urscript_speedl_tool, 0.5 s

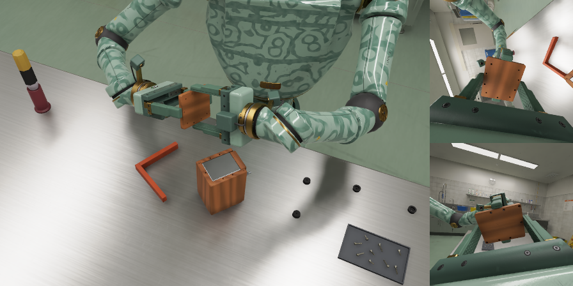R -47 646 626, 79 -30 -53, -60 -33 -72, 89. L -32 641 615, -80 28 52, 3 90 -44, 73. Base. Camera 933, 0 78 63, 100 0 0

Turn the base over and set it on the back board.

speedl(in_tool([0.000, -0.001, 0.000, 0.00, 0.00, 0.00]), a=5) # right
rq_move(1) # right
speedl(in_tool([0.000, 0.000, -0.002, 0.00, 0.00, 0.00]), a=5) # left
rq_move(109) # left
set_base([0.000, 0.000, 0.000])
